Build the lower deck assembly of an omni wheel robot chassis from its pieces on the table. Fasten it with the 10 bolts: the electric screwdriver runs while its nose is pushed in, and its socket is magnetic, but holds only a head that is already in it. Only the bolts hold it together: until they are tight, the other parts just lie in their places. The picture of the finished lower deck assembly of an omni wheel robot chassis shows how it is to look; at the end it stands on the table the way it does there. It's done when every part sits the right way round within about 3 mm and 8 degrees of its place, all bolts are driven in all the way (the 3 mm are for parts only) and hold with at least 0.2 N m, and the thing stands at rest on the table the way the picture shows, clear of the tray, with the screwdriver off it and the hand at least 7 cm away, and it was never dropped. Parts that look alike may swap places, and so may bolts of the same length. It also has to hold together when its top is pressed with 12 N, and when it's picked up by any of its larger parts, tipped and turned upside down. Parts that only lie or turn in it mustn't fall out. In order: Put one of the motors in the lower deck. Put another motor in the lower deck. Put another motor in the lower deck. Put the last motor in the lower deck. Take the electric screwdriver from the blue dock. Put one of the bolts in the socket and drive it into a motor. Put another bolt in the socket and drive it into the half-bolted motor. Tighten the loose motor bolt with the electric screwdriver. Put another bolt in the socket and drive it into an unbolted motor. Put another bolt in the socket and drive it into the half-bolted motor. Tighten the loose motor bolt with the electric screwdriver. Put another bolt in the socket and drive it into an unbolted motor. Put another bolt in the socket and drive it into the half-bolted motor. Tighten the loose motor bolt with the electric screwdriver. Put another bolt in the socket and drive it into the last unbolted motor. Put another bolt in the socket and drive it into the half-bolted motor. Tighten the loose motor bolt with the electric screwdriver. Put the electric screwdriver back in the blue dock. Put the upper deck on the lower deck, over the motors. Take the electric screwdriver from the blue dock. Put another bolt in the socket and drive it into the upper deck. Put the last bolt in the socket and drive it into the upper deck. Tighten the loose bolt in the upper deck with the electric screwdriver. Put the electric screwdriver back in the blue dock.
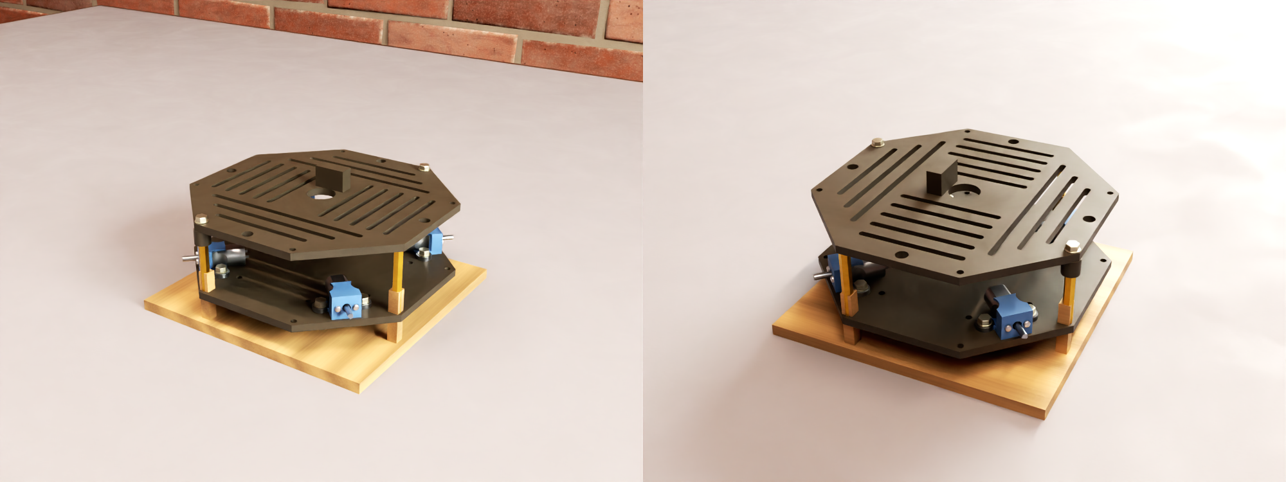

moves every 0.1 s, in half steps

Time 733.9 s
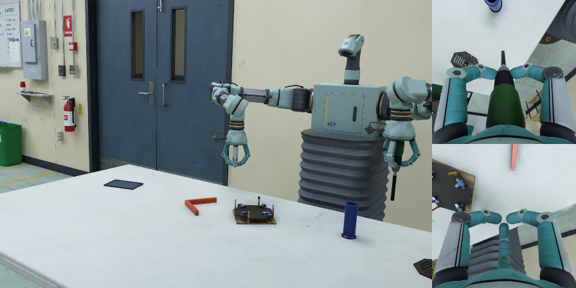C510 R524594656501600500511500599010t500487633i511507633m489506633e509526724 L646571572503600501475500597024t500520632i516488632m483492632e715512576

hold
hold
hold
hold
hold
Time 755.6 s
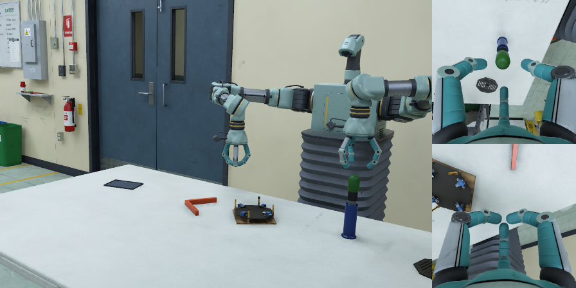C510 R524594655501600500511500599010t500487633i511507633m489506633e509526724 L614570574502600501501499600066t500541643i535480643m465480643e684508572

L512484488500496500500t500489490i489506489m511506489
L525492474500490500500t500488490i490506491m510506491
L541506455498486502500i491505497m509505497
L554522437498480502500t500496498i495503499m505503499
L563540424498476502500t500497500i496502500m504502500
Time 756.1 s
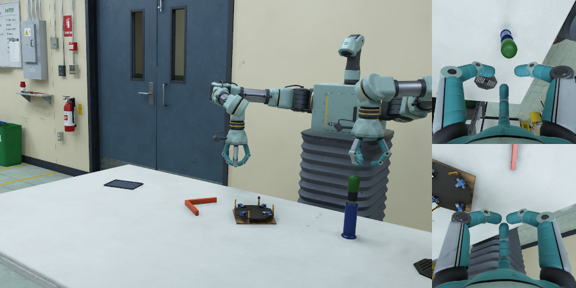C510 R524594655501600500511500599010t500487633i511507633m489506633e509526724 L620570566501600501492499600036t500528632i522487633m478488633e689509572

L568554417500472500500t500496500i498501500
L570564415500472500500t500504501i496502498m504502498
L571568413498472500500t500495496i488507493m512507493
L572570416498472502500t500490493i484510489m516510489
L572570418498472502500t500490495i489507493m511506493
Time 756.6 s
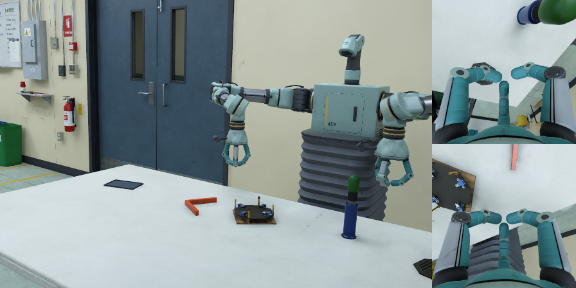C510 R524594655501600500511500599010t500487633i511507633m489506633e509526724 L633583549501600501473499596010t500519628i508495625m492495625e699517571

L573574422498472502500t500501504i509495506m491495506
L571576423498474500500t500505505m488492508
L569578423498474500500
L567582425498474500500
L565586422498474502500
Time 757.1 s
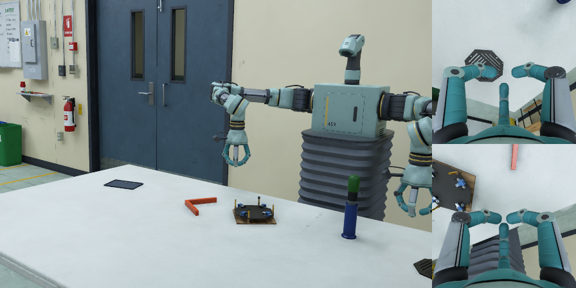C510 R524594655501600500511500599010t500487633i511507633m489506633e509526724 L646599533501600501456499590029t500523632i519489633m481489632e705526571

L565588424498476502500
L562590428498478502500
L554584437498480502500
L546576449498482500500
L533558463498486500500
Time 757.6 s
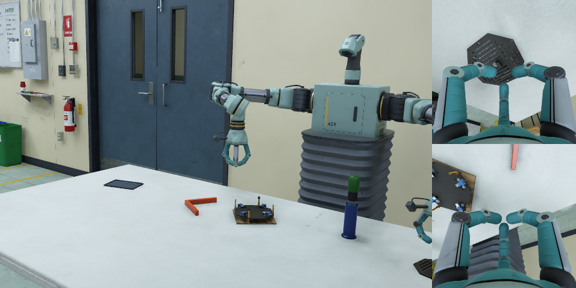C510 R524594655501600500511500599010t500487633i511507633m489506633e509526724 L657616520500600501444499583030t500523632i520489633m480489632e704536571

L520540477
L510524490
hold
hold
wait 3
L502496502
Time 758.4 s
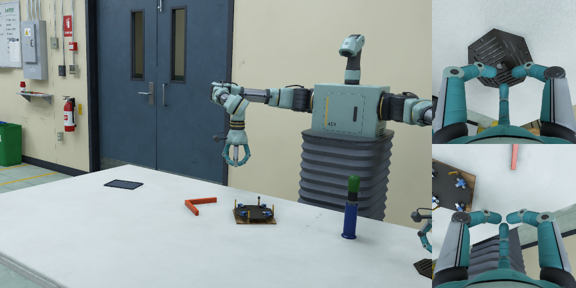C510 R524594655501600500511500599010t500487633i511507633m489506633e509526724 L659621518500600500442500581030t500523632i520489633m480489632e702540571

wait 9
L502498502
L502502502
L502508502
L502520500
L502532500
L500538500
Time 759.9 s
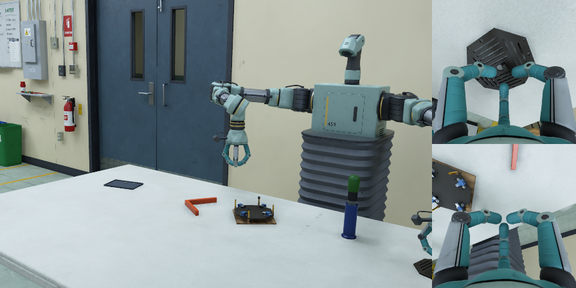C510 R524594655501600500511500599010t500487633i511507633m489506633e509526724 L659624517500600500441500581030t500523632i520489633m480489632e701542571

L500538502
L500530502
L502524502
L502514502
L501508504
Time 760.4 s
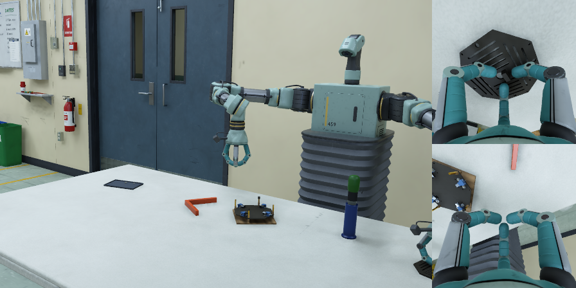C510 R524594655501600500511500599010t500487633i511507633m489506633e509526724 L659630517500600500442500581030t500523632i520489633m480489632e699546571

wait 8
L502500502
Li501500500
Lt500498500i499501500m501501500
Lt500495500i496502500m504502500
hold
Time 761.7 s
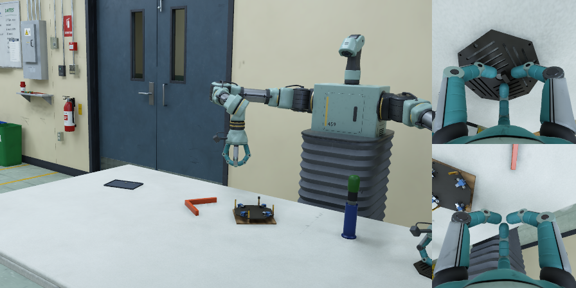C510 R524594655501600500511500599010t500487633i511507633m489506633e509526724 L659631517500600500442500581027t500521632i519489632m481489632e699546571

Lt500496500i496502500m504502500
Lt500497501i496502501m504502501
Lt500497501i496502501m504502501
Lt500497500i496502500m504502500
Lt500496500i496503500m504503500
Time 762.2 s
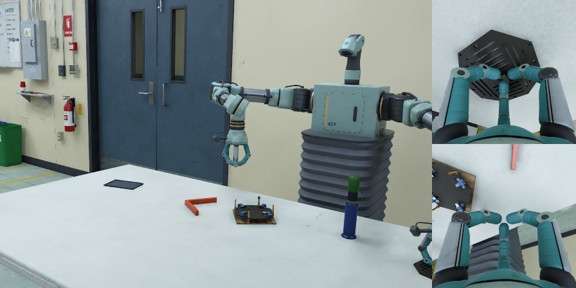C510 R524594655501600500511500599010t500487633i511507633m489506633e509526724 L659631517500600500442500581014t500515633i513493633m487493633e699546571

Lt500496500i496502500m504502500
Lt500501500i499501500m501500500
Lt500499498i497502497m503502497
Lt500497497i494504495m506503495
Lt500496497m505503496
Li494503496
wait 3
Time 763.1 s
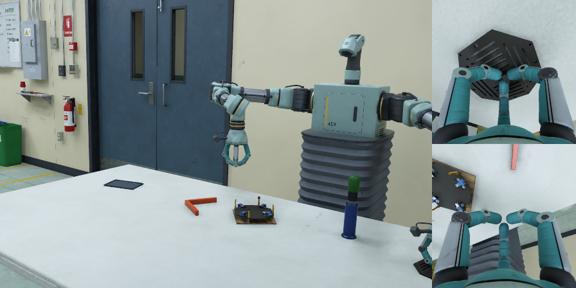C510 R524594655501600500511500599010t500487633i511507633m489506633e509526724 L659631517500600500442500581011t500514632i512494632m489494632e699546571

hold
hold
hold
Lt500497498
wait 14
L501494504
L501482504
L501466504
L502440502
L504418503t500497499
L502394502
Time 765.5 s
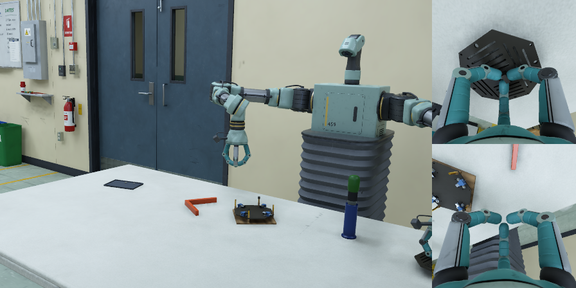C510 R524594655501600500511500599010t500487633i511507633m489506633e509526724 L659624517500600500442500581011t500514631i511494632m489494632e701542571

L500380502
L500370502
L498366500
L500364502
L502362502
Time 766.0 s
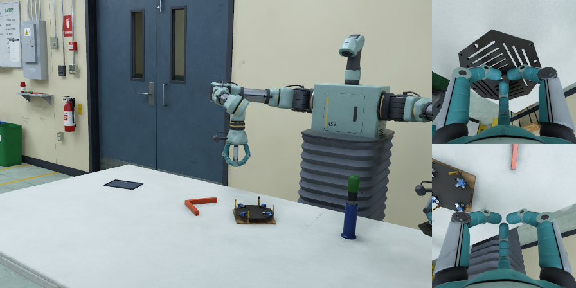C510 R524594655501600500511500599010t500487633i511507633m489506633e509526724 L659602517500600500442500581011t500514632i511494632m489494632e705529571

L502362502
L502362502
L500374502i494503496m506504496
L499388504t500496498i497503498
L499416504i498503499
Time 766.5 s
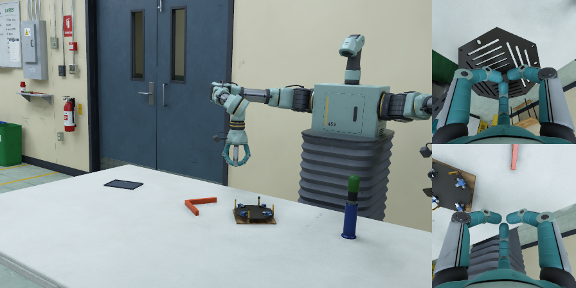C510 R524594655501600500511500599010t500487633i511507633m489506633e509526724 L659574517500600500442500581008t500514632i507494630m490493632e705515572

L501442504i499503499m504505496
L501466504
hold
hold
Li500503499
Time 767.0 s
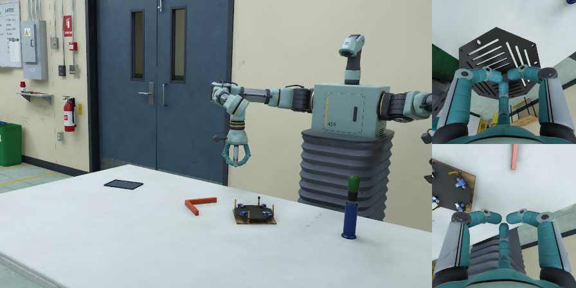C510 R524594655501600500511500599010t500487633i511507633m489506633e509526724 L659567517500600500442500581008t500514632i507494631m490494632e704511573

Lm504505496
hold
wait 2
Li500503500m504506496 B500499500
B500493500
Li501504500 B500483500
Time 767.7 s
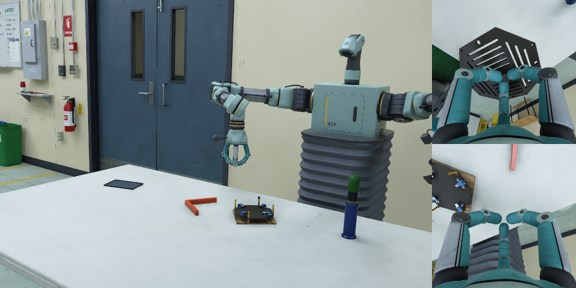C510 R524594656500600500511500599010t500487633i511507633m489506633e508526725 L659568518500600500442500581008t500514632i508494631m490494632e703511574

B501471500
L492492511 B501461500
B501452500
Lt500495497 B501445500
B502439500
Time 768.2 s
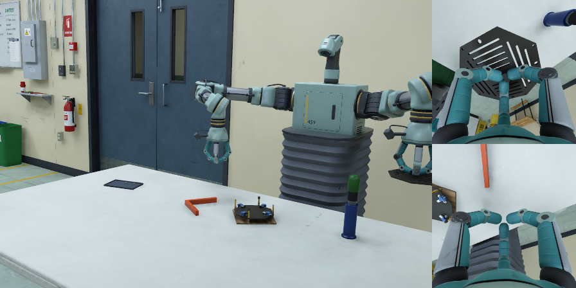C510 R503594670501600500511500599010t500487633i511507633m489506633e490526738 L638567532500600500442500581008t500514632i508495631m490495632e685511586

B502436500
B502434500
Li501503500 B501433500
B501435500
B501439500
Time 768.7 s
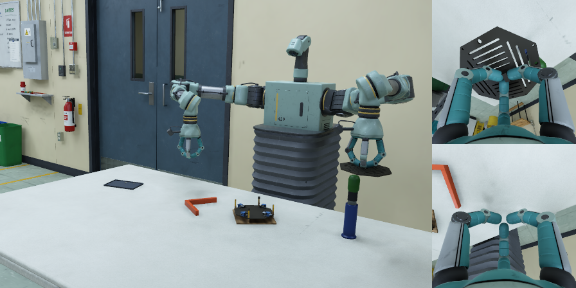C510 R474594690501600500511500599010t500487633i511507633m489506633e461526757 L609567552500600500442500581008t500514632i508495632m490495632e657511606

Lm503505496 B501444500
B501451500
B501460500
B501470500
B501481500
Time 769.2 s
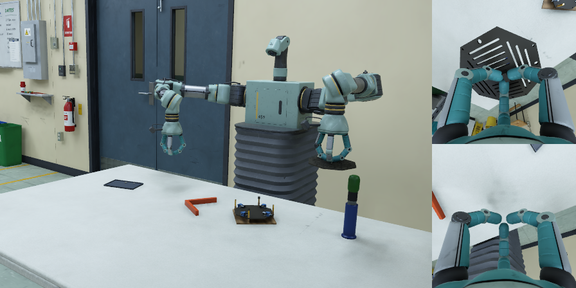C510 R455594703501600500511500599010t500487633i511507633m489506633e441526771 L590567565500600500442500581008t500514632i508495632m490495632e637512620

B500492500
hold
hold
hold
hold
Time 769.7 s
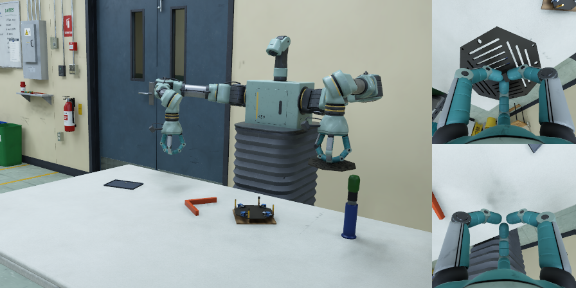C510 R456594703500600500511500599010t500487633i511507633m489506633e440526772 L591568565500600500442500581008t500514632i508495632m490495632e635511621

L495494505500500500500
hold
Lt500495496
hold
hold
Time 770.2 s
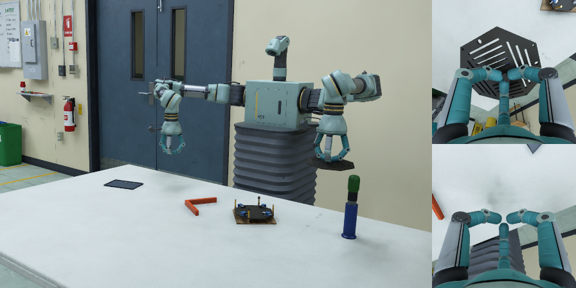C510 R455594703501600500511500599010t500487633i511507633m489506633e440526773 L590567565500600500442500581008t500515632i508495632m490495632e635511621

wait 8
Lm503504497
hold
hold
hold
hold
hold
hold
Li501503499
hold
hold
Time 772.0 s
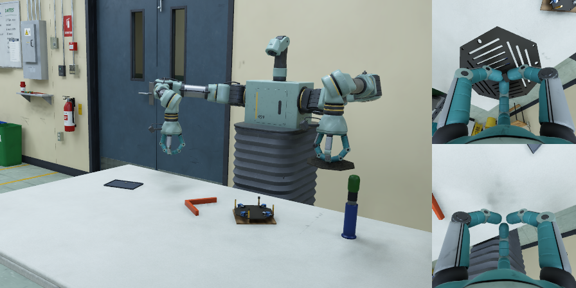C510 R455594703501600500511500599010t500487633i511507633m489506633e440526772 L590567565500600500441500581008t500514632i509495631m490495632e635511621

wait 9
L497502508500502500500
L489508516500504500500
L474520530500508500500
L457532547500514500500
L440546562500520500500
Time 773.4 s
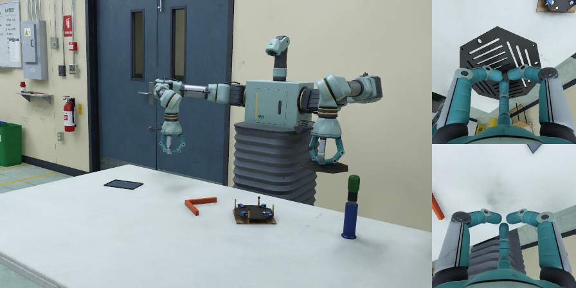C510 R455594703501600500511500599010t500487633i511507633m489506633e440526772 L586571570500600500446500584008t500514632i509495631m490495632e636513621

L427556576500524500500
L420562583500526502500
L415566588500528502500
L413568590500528502500
L411570589500528500500
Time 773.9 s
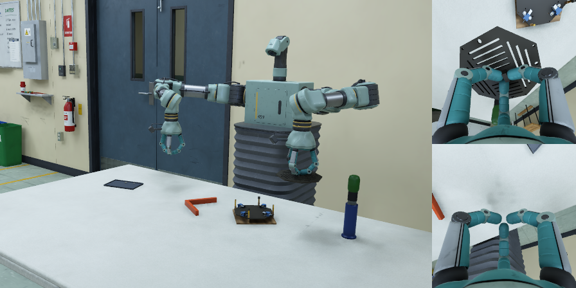C510 R455594703501600500511500599010t500487633i511507633m489506633e440526772 L570584586500600500462500592008t500514632i509495631m490495632e633518620

L411570589500528500500
L411570589500528500500t500494497
L413568590502528502500
L413568590502526502500
L415566586502526502500
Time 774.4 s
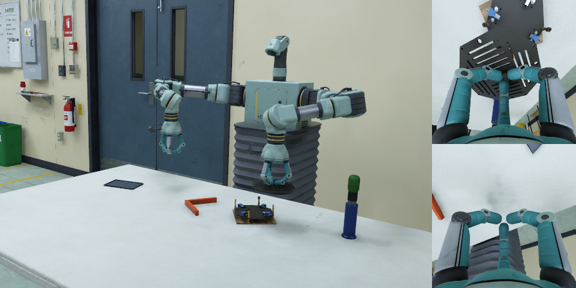C510 R455594703501600500511500599010t500487633i511507633m489506633e440526772 L553597601500600500478500598008t500514632i509495631m490495632e622525618

L418568583500526502500
L428564570500522502500
L443558559500518502500
L463546538500512500500
L482534521500508500500
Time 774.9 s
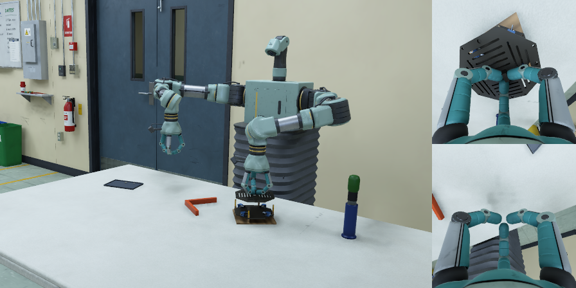C510 R455594704501600500511500599010t500487633i511507633m489506633e440526772 L539611615500600500493500600008t500514632i509495631m490495632e609533618

L494520509
hold
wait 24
Lt500494496
hold
hold
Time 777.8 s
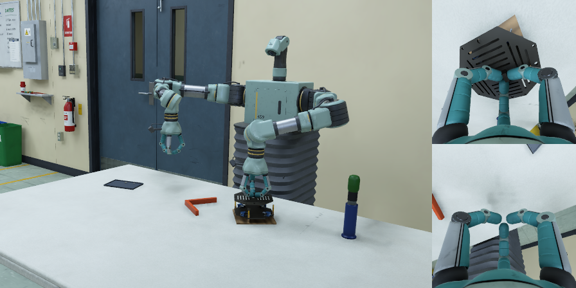C510 R455594704501600500511500599010t500487633i511507633m489506633e440526772 L539613615500600500494500600008t500514632i509495631m490495632e607535618

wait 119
L502500502500498502500
L504502503498496502500
L504504501496492501500
L506506501493490503500
L506510501493488503500
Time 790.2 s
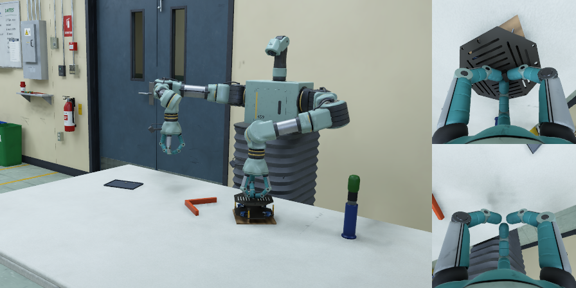C510 R455594704501600500511500599010t500487633i511507633m489506633e440526772 L539614615499600498490502599008t500514632i509495631m490495632e608535618

L506510501495488503500
L504510501
L502508500
L502506500498498500500
hold
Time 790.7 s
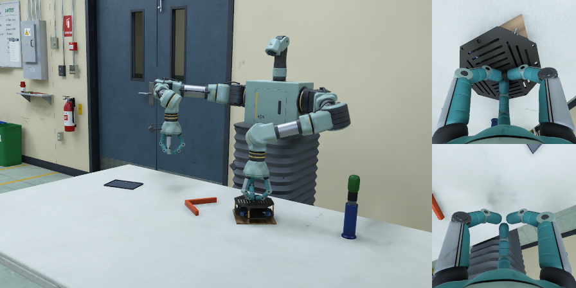C510 R455594704501600500511500599010t500487633i511507633m489506633e440526772 L539616615498600496485504599008t500514632i509495631m490495632e609537618

hold
Lt500495497m502504498
Lt500498499i500501500m501502499
Lt500501500i501500500m499500500
Lt500502500i502499500m498499500
Lt500503500i503498500m497498500
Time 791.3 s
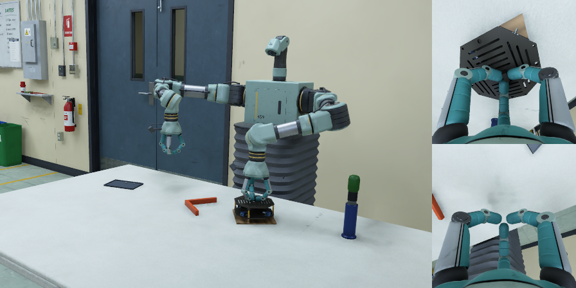C510 R455594704501600500511500599010t500487633i511507633m489506633e440526772 L539616615498600496485504599010t500516632i510494632m489494632e608537618

Lt500504500i504498500m496498500
Lt500505500i507496500m494497500
Lt500503500i506497501m495497501
Lm496498501
hold
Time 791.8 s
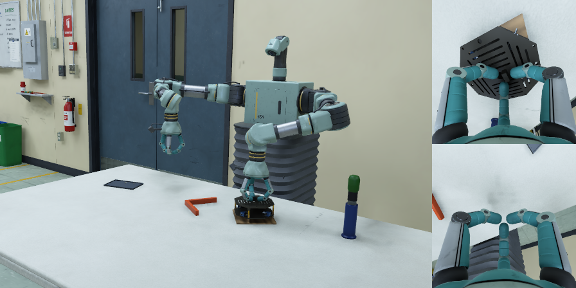C510 R455594704501600500511500599010t500487633i511507633m489506633e440526772 L539616615498600496485504599023t500521632i516491632m484491632e608537618

Lm499499500
Li501499500
hold
L504494503
L504486503
L504470501
L502458500
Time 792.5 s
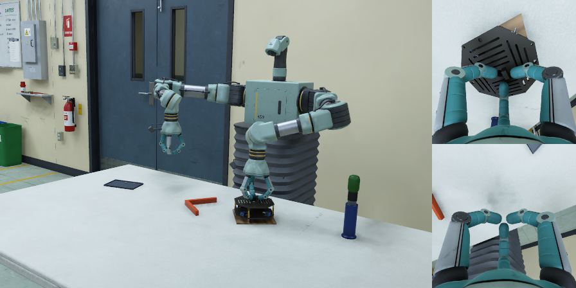C510 R455594704501600500511500599010t500487633i511507633m489506633e440526772 L539614615498600496485504599026t500521632i518489632m482490632e609536618

L502456500
L502462502
L502474502
hold
L502492500
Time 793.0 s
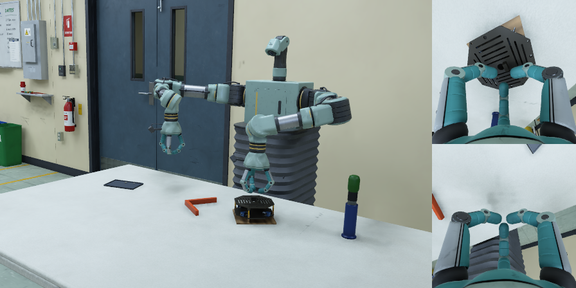C510 R455594704501600500511500599010t500487633i511507633m489506633e440526772 L539608615498600496485504599026t500521632i518489632m482490632e609532618

hold
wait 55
L502496502
L502490502
L504480501
L507462497
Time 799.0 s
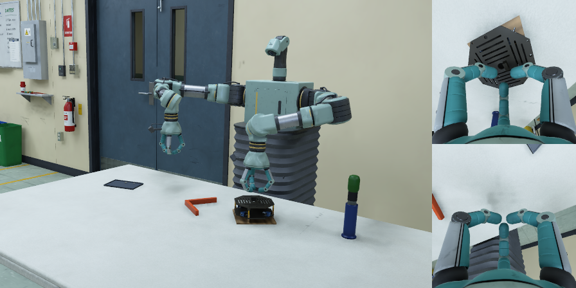C510 R455594704501600500511500599010t500487633i511507633m489506633e440526772 L539607615498600496485504599026t500521632i518489632m482490632e609531618

L518446491500496500500
L533434484502492500500
L556428474502488500500
L578428461502484500500
L594430452502480500500
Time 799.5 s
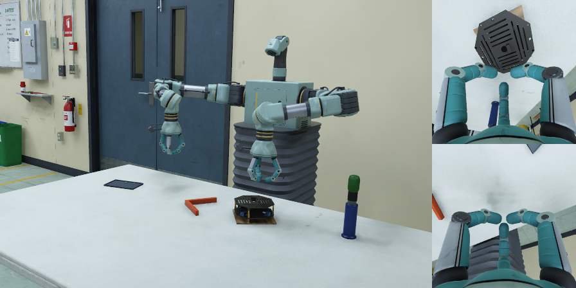C510 R455594704501600500511500599010t500487633i511507633m489506633e440526772 L546595611498600496480503598026t500521632i518489632m482490632e617524618

L605434446502478500500
L612438443502476500500
L615442440502476500500
L617444440502474500500
L617446438502474500500
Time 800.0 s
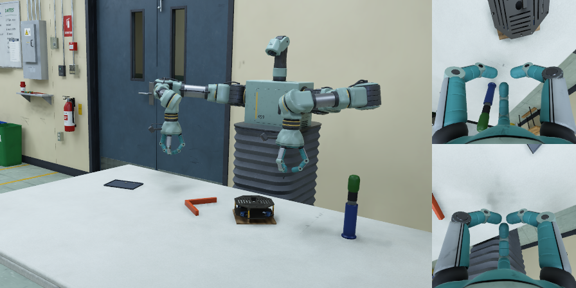C510 R455594703501600500511500599010t500487633i511507633m489506633e440526772 L565585601498600497466502594026t500521632i518489632m482490632e637518620

L619448438502474498500
L619450440502474498500
L617452440502474498500
L617456440502474498500
L617462440502474498500
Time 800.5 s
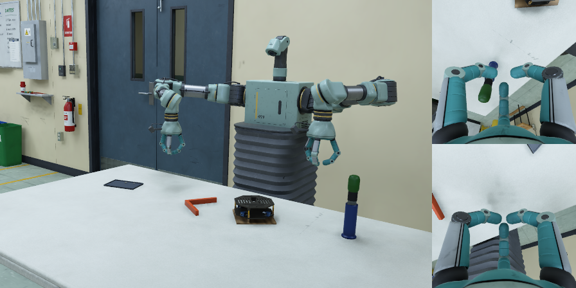C510 R455594703501600500511500599010t500487633i511507633m489506633e440526772 L591574587499600499448500586026t500521632i518489632m482490632e652515625

L617468440502472498500
L610478445500474498500
L594488452500478498500
L574498465500484498500
L547504476500490500500
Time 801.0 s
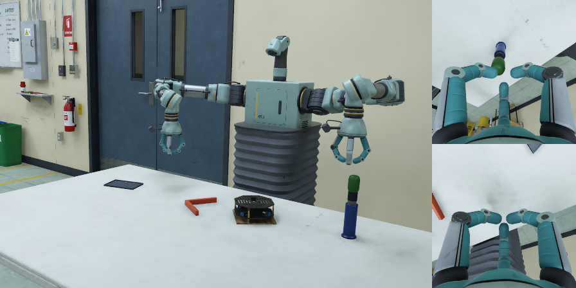C510 R455594703501600500511500599010t500487633i511507633m489506633e440526772 L611571576499600500435500576026t500521632i518489632m482490632e659515629

L526506489500494500500
hold
hold
hold
L502496502
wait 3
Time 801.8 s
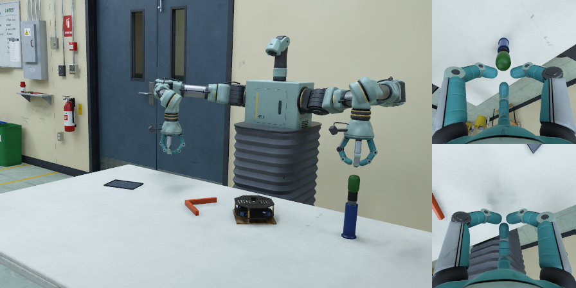C510 R455594703501600500511500599010t500487633i511507633m489506633e440526772 L614572574499600500433500574026t500521632i518489632m482490632e660516629

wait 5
L500500502t500506500i505497500m495497500
L500506502t500512502i512493504m487493504
L500518502t500515508i516491511m484491511
L498538502t500517513i513493511m487493511
L498556502i509495508m491495508
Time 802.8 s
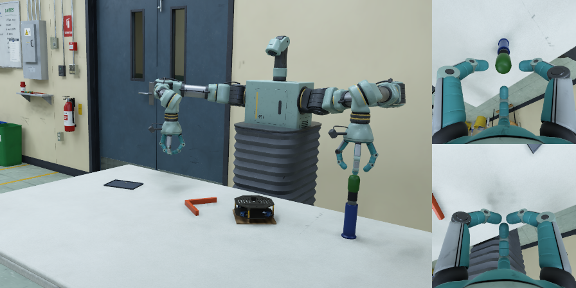C510 R455594703501600500511500599010t500487633i511507633m489506633e440526772 L614576574499600500433500574064t500540643i534480643m466480643e660517629

L498572500t500506505i504498504
L500578500t500503502
L500584500t500500499
L502582500t500500499
L502576502
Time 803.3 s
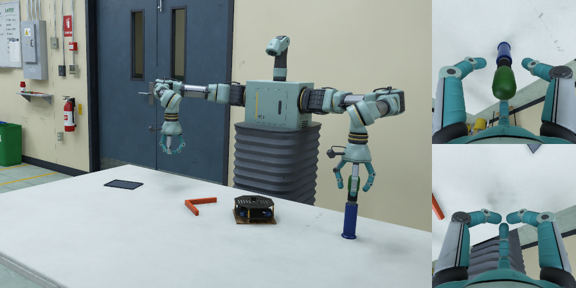C510 R455594703501600500511500599010t500487633i511507633m489506633e440526772 L614592573500600500433500574070t500543645i537479646m463479645e660524628

L502564502
L499548504
L499534506
L499520504
L501512504
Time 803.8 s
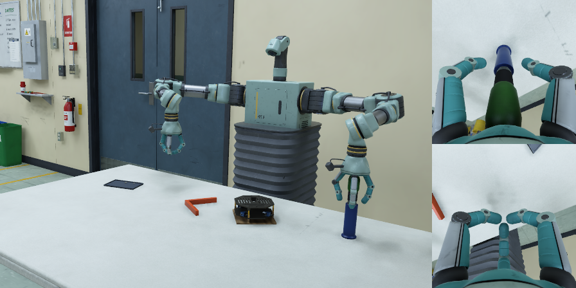C510 R455594703501600500511500599010t500487633i511507633m489506633e440526772 L614601574499600500433500574070t500543645i537479646m463479645e660528627

L502504502
hold
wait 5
L500498502
L500500502
L500502502
